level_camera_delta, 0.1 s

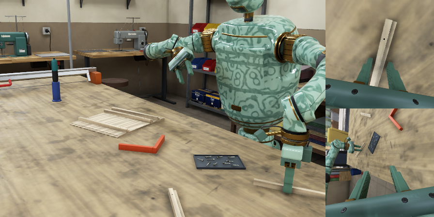R 100 236 1358, 19 56 -81, -61 71 35, 45. L 340 424 805, 0 100 0, 40 0 91, 32. Base. Camera 439, 0 26 96, 100 -2 0

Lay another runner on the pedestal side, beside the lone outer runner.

R500500500 L500501500500500500468 B500500500
